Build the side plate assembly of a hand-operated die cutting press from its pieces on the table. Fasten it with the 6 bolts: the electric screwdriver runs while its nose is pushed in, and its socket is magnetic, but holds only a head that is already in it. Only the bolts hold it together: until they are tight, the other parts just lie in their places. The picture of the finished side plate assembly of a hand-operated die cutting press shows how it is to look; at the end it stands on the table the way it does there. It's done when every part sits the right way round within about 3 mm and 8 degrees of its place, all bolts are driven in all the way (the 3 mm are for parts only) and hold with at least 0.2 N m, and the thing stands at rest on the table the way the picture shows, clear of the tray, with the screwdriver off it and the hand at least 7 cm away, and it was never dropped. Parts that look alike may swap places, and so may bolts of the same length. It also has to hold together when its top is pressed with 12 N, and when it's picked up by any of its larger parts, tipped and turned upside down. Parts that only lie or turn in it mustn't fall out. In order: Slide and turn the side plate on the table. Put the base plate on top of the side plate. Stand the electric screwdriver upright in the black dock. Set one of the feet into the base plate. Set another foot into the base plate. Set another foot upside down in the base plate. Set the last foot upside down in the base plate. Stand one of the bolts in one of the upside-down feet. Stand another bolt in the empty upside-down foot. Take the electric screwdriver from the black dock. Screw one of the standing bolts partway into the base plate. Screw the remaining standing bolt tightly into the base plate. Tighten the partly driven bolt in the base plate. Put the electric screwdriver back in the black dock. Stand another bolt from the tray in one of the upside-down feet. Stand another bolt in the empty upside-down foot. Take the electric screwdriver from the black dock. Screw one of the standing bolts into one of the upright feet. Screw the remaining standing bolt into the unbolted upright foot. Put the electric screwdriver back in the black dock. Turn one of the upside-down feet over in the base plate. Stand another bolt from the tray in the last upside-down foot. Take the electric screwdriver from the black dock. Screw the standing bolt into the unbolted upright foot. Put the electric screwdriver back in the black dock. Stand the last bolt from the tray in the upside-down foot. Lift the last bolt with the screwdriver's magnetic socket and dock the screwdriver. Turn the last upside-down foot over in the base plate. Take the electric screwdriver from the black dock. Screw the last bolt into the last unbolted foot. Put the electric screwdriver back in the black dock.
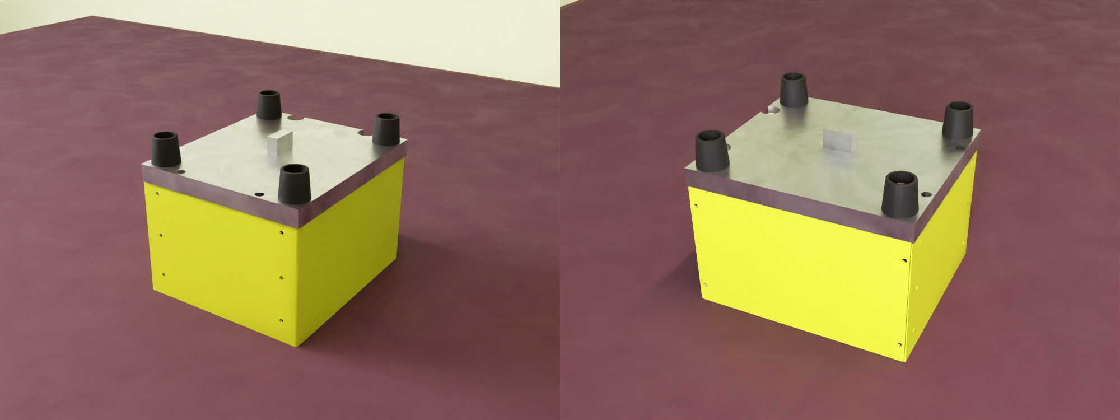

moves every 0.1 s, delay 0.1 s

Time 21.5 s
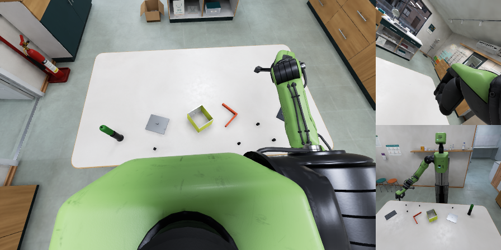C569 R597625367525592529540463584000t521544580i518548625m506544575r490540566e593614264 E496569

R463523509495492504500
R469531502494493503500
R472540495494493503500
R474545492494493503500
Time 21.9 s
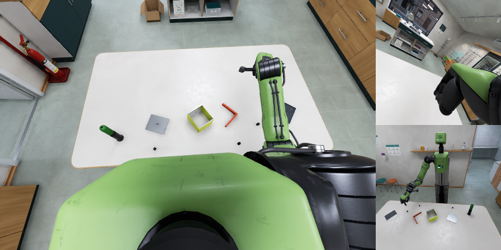C569 R581635372516596524532472591000t521544580i518548625m506544575r490540566e578622270 E496569

R475546490494493502500
R475545488494493502500
R474544485495493502500
R474544482495494503500
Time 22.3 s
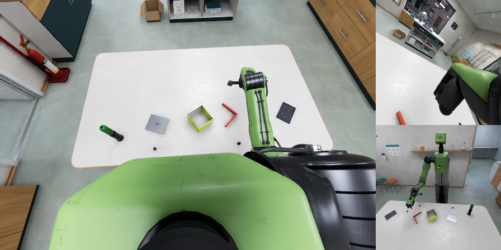C569 R570654367511598516523482596000t521544580i518548625m506544575r490540566e569627265 E496569

R473542480495494503500
R472539480495494502500
R471538481495494502500
R471537481495494503500
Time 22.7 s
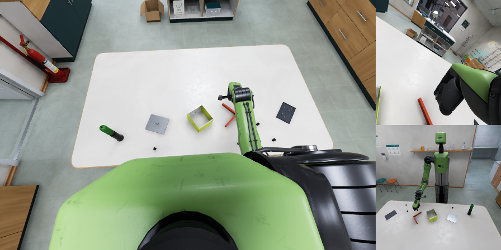C569 R558672359506599509514490598000t521544580i518548625m506544575r490540566e560631257 E496569

R471535480495494503500
R472532479496495503500
R477524483497496502500
R483515488498497501500
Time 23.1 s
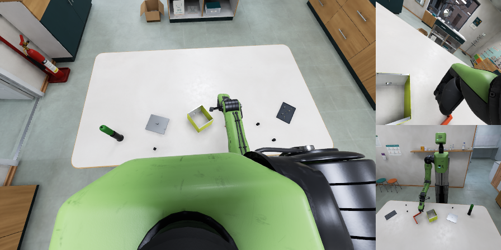C569 R546687350502600503507497600000t521544580i518548625m506544575r490540566e551634252 E496569

R490507494499498501500
hold
hold
R500500500
